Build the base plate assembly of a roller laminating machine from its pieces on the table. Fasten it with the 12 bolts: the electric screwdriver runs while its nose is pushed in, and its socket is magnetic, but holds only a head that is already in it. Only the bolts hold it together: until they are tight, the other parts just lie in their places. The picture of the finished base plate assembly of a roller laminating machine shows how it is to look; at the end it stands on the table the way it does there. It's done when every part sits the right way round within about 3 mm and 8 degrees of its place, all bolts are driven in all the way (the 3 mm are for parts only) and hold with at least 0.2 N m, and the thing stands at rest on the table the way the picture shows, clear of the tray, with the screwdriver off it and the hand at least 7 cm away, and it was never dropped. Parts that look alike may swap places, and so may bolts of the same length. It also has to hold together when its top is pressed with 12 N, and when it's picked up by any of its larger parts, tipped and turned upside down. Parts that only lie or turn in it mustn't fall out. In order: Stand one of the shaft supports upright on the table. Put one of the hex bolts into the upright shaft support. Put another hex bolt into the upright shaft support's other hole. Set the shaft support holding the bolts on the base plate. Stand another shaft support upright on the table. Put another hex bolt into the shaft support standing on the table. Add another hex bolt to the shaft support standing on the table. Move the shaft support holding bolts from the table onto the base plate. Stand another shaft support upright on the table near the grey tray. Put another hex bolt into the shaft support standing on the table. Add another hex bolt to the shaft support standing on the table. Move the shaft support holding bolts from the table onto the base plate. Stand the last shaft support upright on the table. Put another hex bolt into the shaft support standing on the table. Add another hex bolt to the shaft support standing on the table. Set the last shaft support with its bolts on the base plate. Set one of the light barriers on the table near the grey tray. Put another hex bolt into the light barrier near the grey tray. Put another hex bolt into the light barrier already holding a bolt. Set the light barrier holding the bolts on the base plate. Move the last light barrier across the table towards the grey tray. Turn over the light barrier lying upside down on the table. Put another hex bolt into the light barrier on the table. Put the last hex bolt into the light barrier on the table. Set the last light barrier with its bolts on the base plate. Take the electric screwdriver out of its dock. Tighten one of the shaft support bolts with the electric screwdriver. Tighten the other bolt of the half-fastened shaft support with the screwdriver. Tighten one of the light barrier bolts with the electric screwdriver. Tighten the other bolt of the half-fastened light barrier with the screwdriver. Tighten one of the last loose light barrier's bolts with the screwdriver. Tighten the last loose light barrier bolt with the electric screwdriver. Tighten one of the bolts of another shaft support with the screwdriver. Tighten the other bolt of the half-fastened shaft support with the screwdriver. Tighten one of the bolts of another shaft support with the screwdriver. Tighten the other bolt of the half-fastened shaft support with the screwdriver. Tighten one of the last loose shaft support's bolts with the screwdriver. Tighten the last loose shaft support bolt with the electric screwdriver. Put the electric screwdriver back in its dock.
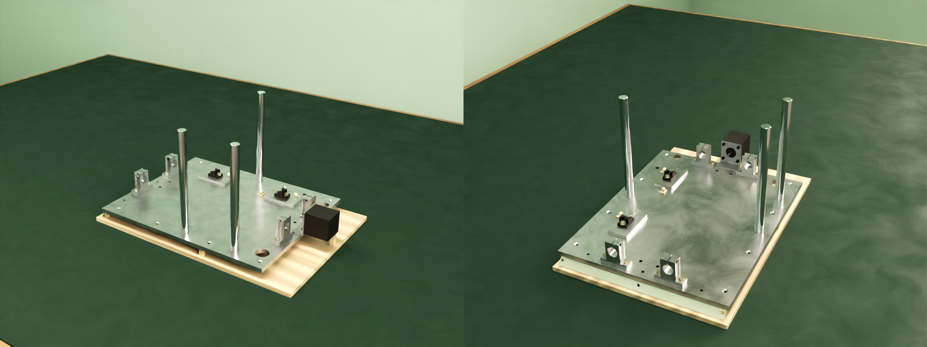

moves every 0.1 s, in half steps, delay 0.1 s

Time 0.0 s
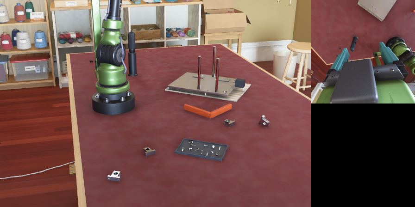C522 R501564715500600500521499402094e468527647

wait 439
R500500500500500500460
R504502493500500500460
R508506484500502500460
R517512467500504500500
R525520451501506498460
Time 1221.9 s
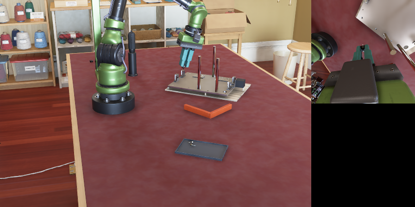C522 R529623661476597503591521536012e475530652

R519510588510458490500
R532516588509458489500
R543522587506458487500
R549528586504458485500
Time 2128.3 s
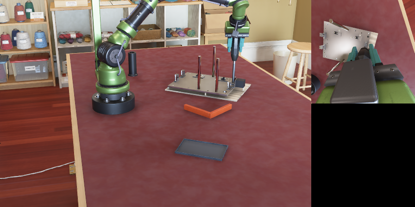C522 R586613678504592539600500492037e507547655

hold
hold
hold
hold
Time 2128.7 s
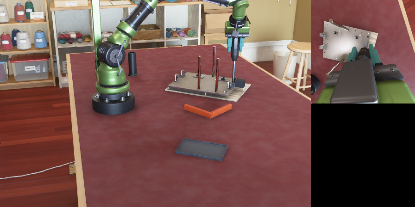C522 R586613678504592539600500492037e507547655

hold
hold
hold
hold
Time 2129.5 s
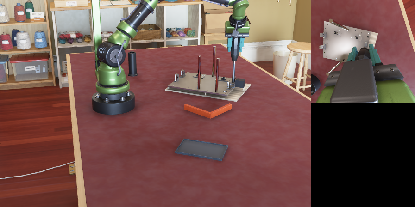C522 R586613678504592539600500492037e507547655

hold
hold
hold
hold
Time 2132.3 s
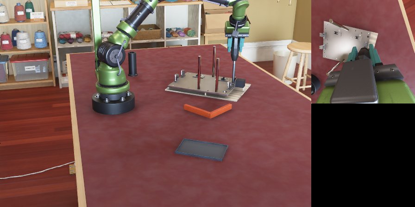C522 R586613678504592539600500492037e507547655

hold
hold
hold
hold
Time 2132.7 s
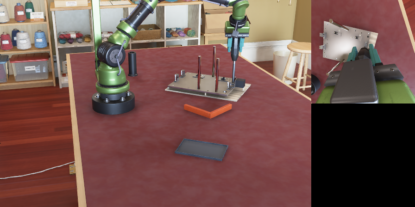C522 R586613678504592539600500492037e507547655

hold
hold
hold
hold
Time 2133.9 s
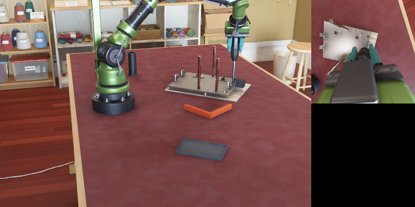C522 R586613678504592539600500492037e507547655

hold
hold
hold
hold
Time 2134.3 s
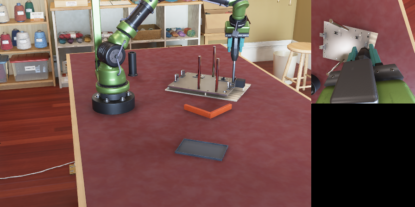C522 R586613678504592539600500492037e507547655

hold
hold
R500502500
R500506500
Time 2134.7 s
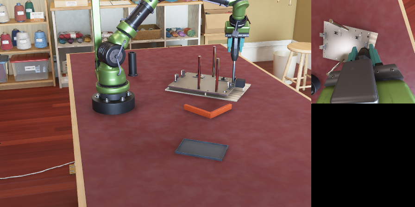C522 R586613678504592539600500492037e507547655

R500508500
hold
R500508500
R500508500
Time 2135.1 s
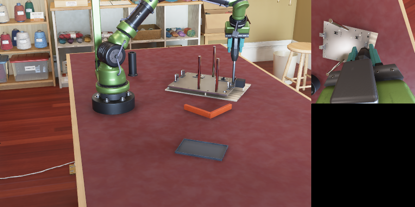C522 R586613678504592539600500492037e507547655

R500510500
hold
hold
hold
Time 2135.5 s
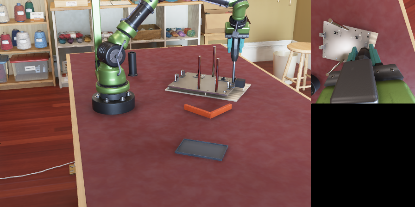C522 R586613678504592539600500492037e507547655

R500510500
hold
hold
hold
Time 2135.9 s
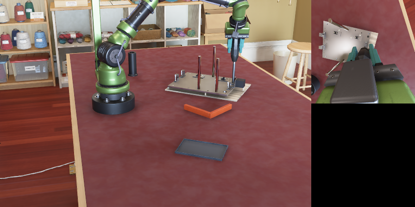C522 R586614678504592539600500492037e507547655

R500510500
hold
hold
hold
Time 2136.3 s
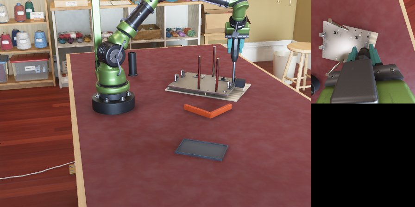C522 R586614678504592539600500492037e507547655

hold
hold
hold
hold
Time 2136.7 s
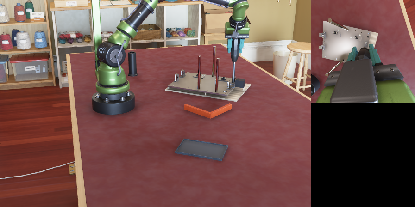C522 R586614678504592539600500492037e507547655

R500510500
hold
R500508500
hold
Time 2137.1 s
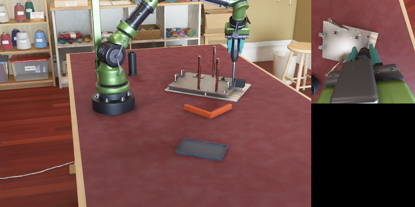C522 R586614678504592539600500492037e507547655

R500508500
hold
hold
hold
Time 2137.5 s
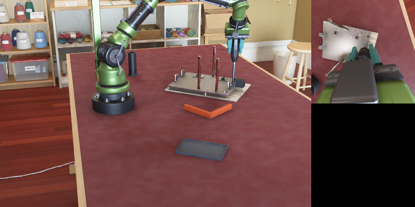C522 R586614678504592539600500492037e507547655

R500510500
hold
hold
hold
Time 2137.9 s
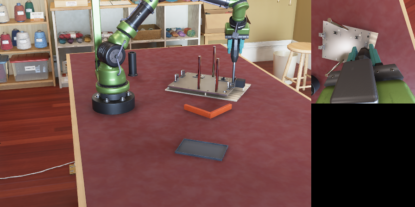C522 R586614678504592539600500492037e507547655

hold
hold
hold
hold
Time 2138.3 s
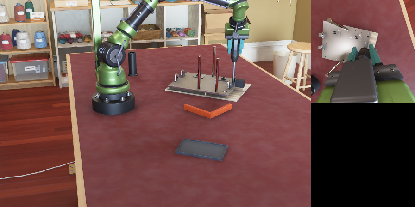C522 R586614678504592539600500492037e507547655

hold
R500510500
hold
R500508500
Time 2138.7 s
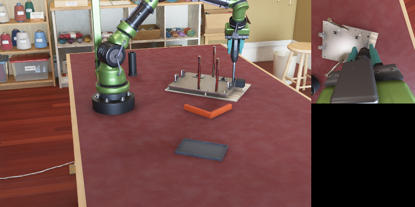C522 R586614678504592539600500492037e507547655

hold
R500508500
hold
hold
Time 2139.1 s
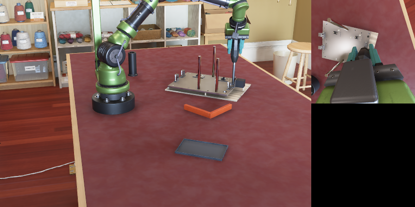C522 R586614678504592539600500492037e507547655

R500510500
hold
hold
hold
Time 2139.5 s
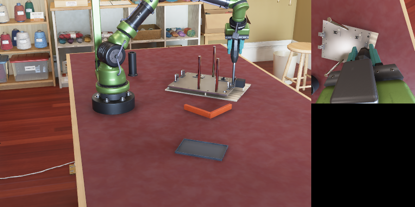C522 R586615678503592539600500492037e507547655

hold
hold
hold
hold
hold
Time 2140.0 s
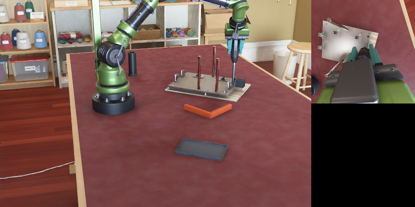C522 R586615678504592539600500492037e507547655

hold
hold
hold
R500506500
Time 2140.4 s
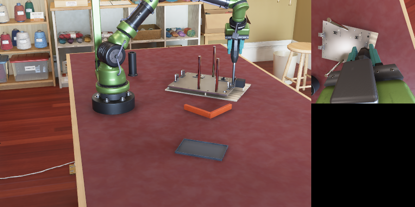C522 R586615678504592539600500492037e507547655

R500502500
R500496500
R500490500
R500478500
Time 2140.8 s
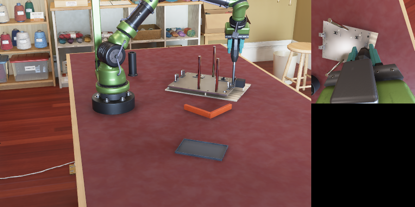C522 R586613678504592539600499492037e507547655

R500462500
R500460500500496500500
R501464506500490500500
R502470510500480500500
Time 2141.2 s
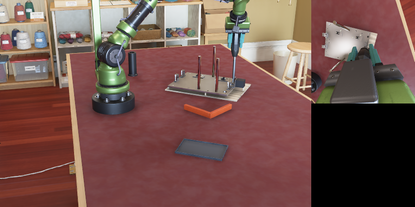C522 R586606679502592538600499497037e507546654

R505480517500472500500
R505490522500464500500
R504500524500458500500
R504504521500462500500
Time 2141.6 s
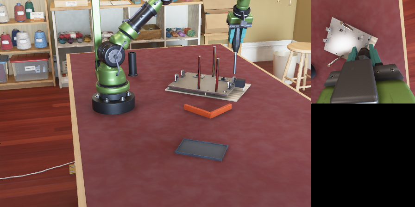C522 R587604682492592538598500520037e514552653

R505504517500470500500
R502502510501480498500
R501502506500490500500
hold
